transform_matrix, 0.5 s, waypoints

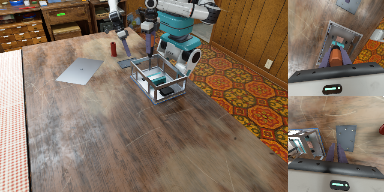R 478 7 846, -12 36 -93, -41 -87 -28, 13. L 496 255 989, 0 0 -100, -94 -35 0, 34. Base. Camera 1174 1041 1522, -48 -59 -65, -78 63 0
right matrix: 0.904 -0.411 -0.118 0.478 -0.347 -0.866 0.359 0.007 -0.250 -0.283 -0.926 0.846; gripper: 0.013
left matrix: 0.348 -0.937 -0.001 0.496 -0.937 -0.348 0.000 0.255 -0.001 0.001 -1.000 0.989; gripper: 0.034
base: 0.000 0.000 0.000

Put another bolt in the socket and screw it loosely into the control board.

right matrix: 0.510 -0.842 -0.175 0.507 -0.791 -0.539 0.289 0.000 -0.338 -0.009 -0.941 0.816; gripper: 0.009
left matrix: 0.350 -0.937 0.000 0.495 -0.937 -0.350 0.000 0.254 0.000 0.000 -1.000 0.938; gripper: 0.024
